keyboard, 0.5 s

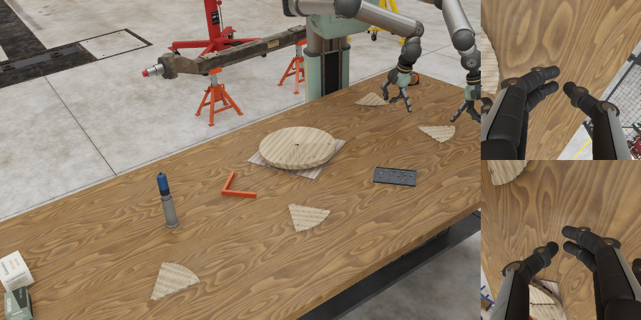R 536 926 1837, -25 94 21, 73 33 -60, 5, tips 0 -12 145, 23 11 146, 0 11 147, -23 102 129. L 822 930 1602, 23 96 -18, 74 -29 -60, 5, tips 0 12 145, 23 -11 146, 0 -11 147, -23 -100 131. Base. Camera 1801, -6 53 84, 99 11 0

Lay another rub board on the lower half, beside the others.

L> x1 B 0 16 -0.1
